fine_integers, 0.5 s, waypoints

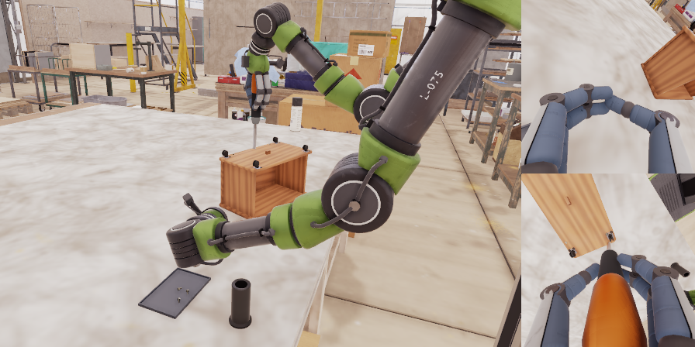R 652 -144 370, -2 3 -100, -89 46 3, 19, tips 0 -17 145, 12 20 146, -12 18 147. L 636 130 95, 70 -52 -49, -37 -85 38, 0, tips 0 5 129, 12 -3 131, -12 -4 131. Base. Camera 69 776 565, 48 -80 -35, -85 -53 4
65195,-14396,37012,16285,-26844,-490,1948,0,-1745,14466,1152,2032,14633,-1152,1794,14664,63589,12991,9463,23234,-2214,11624,0,0,470,12901,1152,-330,13076,-1152,-446,13100,0,0,0

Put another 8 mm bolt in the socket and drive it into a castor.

64352,-5492,32012,15637,-28398,-4922,477,0,274,13520,1151,236,13936,-1151,-27,13980,62689,15377,10463,22473,-10628,17827,562,0,1376,12918,1152,-1222,13046,-1151,-1269,13045,19,-30,-1
